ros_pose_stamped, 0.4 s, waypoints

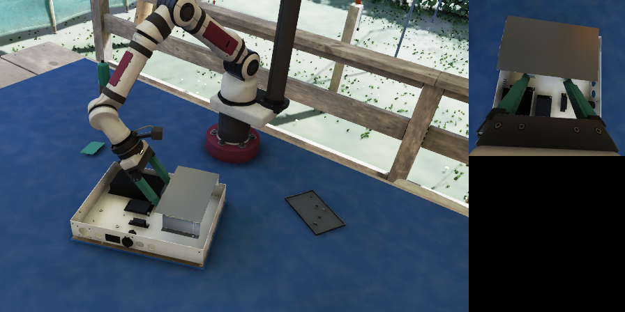R 373 41 79, -23 51 -83, 92 40 -1, 71. Camera 969 546 768, -71 -39 -58, -54 84 9
pose: {position: {x: 0.3730, y: 0.0411, z: 0.0790}, orientation: {x: -0.527, y: -0.797, z: -0.158, w: 0.250}}
gripper: {position: 0.0709}

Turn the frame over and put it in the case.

pose: {position: {x: 0.3730, y: 0.0418, z: 0.0763}, orientation: {x: -0.526, y: -0.797, z: -0.159, w: 0.250}}
gripper: {position: 0.0612}
